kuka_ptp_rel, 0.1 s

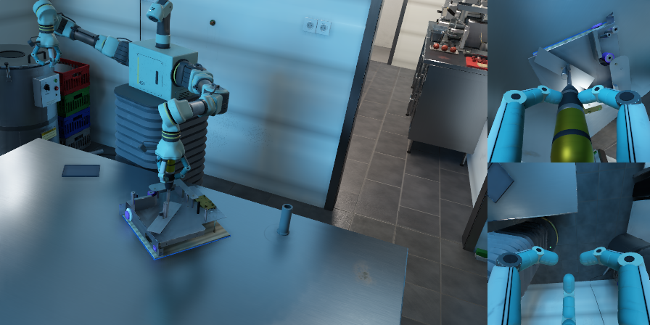R joints 120 70 -89 117 -124 145 -77, 356 -369 348, 0 0 -100, -34 -94 0, 36, tips 0 -26 133, 23 13 133, -22 13 133. L joints 100 57 -94 54 -128 118 -143, 541 552 226, 1 1 -100, -18 -98 -1, 28, tips 0 24 132, 17 -8 132, -20 -11 133. Torso joints 333. Base. Camera 1564 1497 1025, -75 -48 -46, -58 80 11

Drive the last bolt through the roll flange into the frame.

R: GRIP(36.0)
L: PTP_REL {A1 -0.20, A2 0.06, A3 0.09, A4 0.17, A5 0.08, A6 -0.20, A7 0.22}
L: GRIP(13.5)
